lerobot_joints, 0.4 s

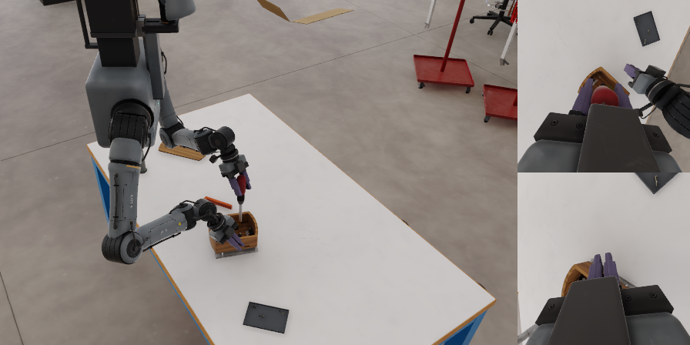R joints -10 44 -48 117 29 -60 84, 369 -238 885, 58 -9 -81, -63 -68 -37, 8. L joints 10 -3 -54 112 25 -93 -17, 388 -116 1056, 33 -34 -88, -74 -68 -1, 39. Torso joints 569. Base. Camera 326 -1477 2277, 7 76 -64, 100 -7 3
{"right_j1.pos": -10.2, "right_j2.pos": 44.3, "right_j3.pos": -47.5, "right_j4.pos": 117.3, "right_j5.pos": 28.5, "right_j6.pos": -59.7, "right_j7.pos": 83.6, "right_grip.pos": 8, "left_j1.pos": 9.6, "left_j2.pos": -3.4, "left_j3.pos": -53.6, "left_j4.pos": 112.3, "left_j5.pos": 25.0, "left_j6.pos": -93.1, "left_j7.pos": -17.4, "left_grip.pos": 42, "t1.pos": 568.7, "forward.pos": 0.0, "left.pos": 0.0, "turn_left.pos": 0.0}

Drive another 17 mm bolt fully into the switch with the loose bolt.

{"right_j1.pos": -15.9, "right_j2.pos": 37.8, "right_j3.pos": -32.9, "right_j4.pos": 115.0, "right_j5.pos": 22.6, "right_j6.pos": -61.7, "right_j7.pos": 101.6, "right_grip.pos": 9, "left_j1.pos": 9.7, "left_j2.pos": -3.4, "left_j3.pos": -53.6, "left_j4.pos": 112.4, "left_j5.pos": 25.0, "left_j6.pos": -93.1, "left_j7.pos": -17.3, "left_grip.pos": 0, "t1.pos": 568.8, "forward.pos": 0.0, "left.pos": 0.0, "turn_left.pos": 0.0}
